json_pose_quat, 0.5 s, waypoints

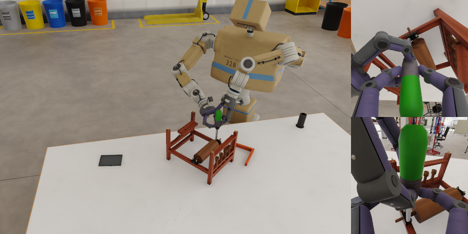R 573 85 180, 53 81 -24, 83 -55 0, 23, tips 0 -20 129, 0 20 129. L 565 77 203, 34 -22 -92, 55 83 0, 23, tips 0 21 145, 0 -19 145. Base. Camera 1643 503 1006, -70 -44 -56, -54 84 1
{"right": {"position": [0.573, 0.085, 0.180], "rotation": [0.292, -0.695, -0.373, -0.541], "gripper": 0.023, "thumb": [0.000, -0.020, 0.129], "index": [0.000, 0.020, 0.129]}, "left": {"position": [0.565, 0.077, 0.203], "rotation": [0.198, 0.282, 0.937, -0.058], "gripper": 0.023, "thumb": [0.000, 0.021, 0.145], "index": [0.000, -0.019, 0.145]}, "base": [0.000, 0.000, 0.000]}

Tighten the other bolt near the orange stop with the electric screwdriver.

{"right": {"position": [0.573, 0.085, 0.185], "rotation": [0.291, -0.695, -0.373, -0.541], "gripper": 0.008, "thumb": [0.000, -0.007, 0.124], "index": [0.000, -0.002, 0.114]}, "left": {"position": [0.565, 0.077, 0.207], "rotation": [0.197, 0.282, 0.937, -0.058], "gripper": 0.008, "thumb": [0.000, -0.001, 0.135], "index": [0.000, 0.013, 0.129]}}
